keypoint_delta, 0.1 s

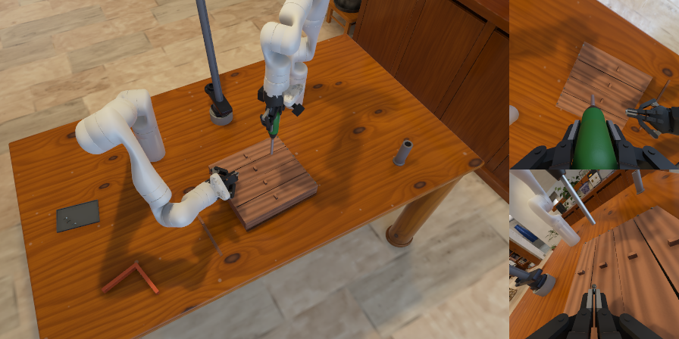R -74 1088 739, 49 45 74, 50 56 -67, 2. L 65 891 821, -2 100 -2, -55 -2 -84, 38. Camera 1966, 0 82 58, 100 -1 0

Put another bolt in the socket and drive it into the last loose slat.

R543508501505484504507472511 L500499500520501531479499468
